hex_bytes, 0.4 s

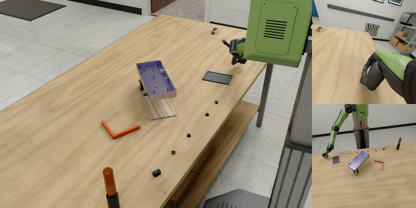R 426 911 1651, -18 92 34, 83 -4 56, 0, tips 18 39 106, 19 52 108, 7 44 66, -10 42 59. Base. Camera 937, -2 58 81, 100 4 0

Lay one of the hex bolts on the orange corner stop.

8DD9657768C58514B0FFF7FA80C804800800800800800800800800800800800800
